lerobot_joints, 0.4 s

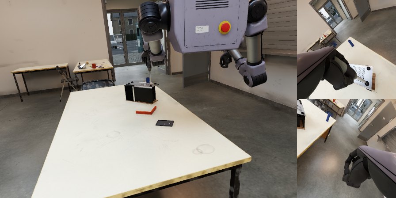R joints 8 17 123 15 -92 9, 482 -330 312, 0 0 -100, 100 0 0, 0, tips 16 41 108, 21 51 108, 5 44 69, -11 41 61, -27 38 56. L joints 48 -10 61 -15 -71 11, 728 195 336, 4 1 -100, -99 -11 -4, 24, tips 15 -21 124, 22 -62 125, 5 -58 125, -12 -43 56, -28 -40 51. Torso joints 589. Base. Camera -836 296 591, 94 -5 -33, -7 -99 -7
{"right_j1.pos": 7.6, "right_j2.pos": 17.4, "right_j3.pos": 122.9, "right_j4.pos": 15.2, "right_j5.pos": -92.2, "right_j6.pos": 9.2, "right_grip.pos": 0, "right_thumb_x.pos": 16.2, "right_thumb_y.pos": 41.1, "right_thumb_z.pos": 107.6, "right_index_x.pos": 21.2, "right_index_y.pos": 50.7, "right_index_z.pos": 108.2, "right_middle_x.pos": 5.0, "right_middle_y.pos": 44.1, "right_middle_z.pos": 68.7, "right_ring_x.pos": -11.5, "right_ring_y.pos": 41.0, "right_ring_z.pos": 60.9, "right_little_x.pos": -27.3, "right_little_y.pos": 38.3, "right_little_z.pos": 55.7, "left_j1.pos": 48.0, "left_j2.pos": -9.7, "left_j3.pos": 60.7, "left_j4.pos": -14.6, "left_j5.pos": -70.7, "left_j6.pos": 11.0, "left_grip.pos": 25, "left_thumb_x.pos": 14.8, "left_thumb_y.pos": -20.7, "left_thumb_z.pos": 124.0, "left_index_x.pos": 21.8, "left_index_y.pos": -61.6, "left_index_z.pos": 125.1, "left_middle_x.pos": 5.0, "left_middle_y.pos": -58.3, "left_middle_z.pos": 125.3, "left_ring_x.pos": -11.8, "left_ring_y.pos": -42.9, "left_ring_z.pos": 55.6, "left_little_x.pos": -27.8, "left_little_y.pos": -40.2, "left_little_z.pos": 51.2, "t1.pos": 589.3, "forward.pos": 0.0, "left.pos": 0.0, "turn_left.pos": 0.0}

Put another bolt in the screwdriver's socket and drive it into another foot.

{"right_j1.pos": 7.6, "right_j2.pos": 17.4, "right_j3.pos": 122.8, "right_j4.pos": 15.1, "right_j5.pos": -92.2, "right_j6.pos": 9.2, "right_grip.pos": 0, "right_thumb_x.pos": 16.7, "right_thumb_y.pos": 41.9, "right_thumb_z.pos": 107.2, "right_index_x.pos": 21.2, "right_index_y.pos": 49.6, "right_index_z.pos": 107.8, "right_middle_x.pos": 5.0, "right_middle_y.pos": 44.1, "right_middle_z.pos": 67.9, "right_ring_x.pos": -11.6, "right_ring_y.pos": 40.9, "right_ring_z.pos": 60.6, "right_little_x.pos": -27.3, "right_little_y.pos": 38.2, "right_little_z.pos": 55.8, "left_j1.pos": 48.1, "left_j2.pos": -9.7, "left_j3.pos": 60.7, "left_j4.pos": -14.5, "left_j5.pos": -70.7, "left_j6.pos": 11.0, "left_grip.pos": 10, "left_thumb_x.pos": 20.2, "left_thumb_y.pos": -61.7, "left_thumb_z.pos": 108.0, "left_index_x.pos": 19.7, "left_index_y.pos": -39.3, "left_index_z.pos": 115.1, "left_middle_x.pos": 5.0, "left_middle_y.pos": -42.8, "left_middle_z.pos": 116.3, "left_ring_x.pos": -11.7, "left_ring_y.pos": -42.9, "left_ring_z.pos": 55.5, "left_little_x.pos": -27.4, "left_little_y.pos": -39.8, "left_little_z.pos": 51.4, "t1.pos": 589.4, "forward.pos": 0.0, "left.pos": 0.1, "turn_left.pos": 0.0}
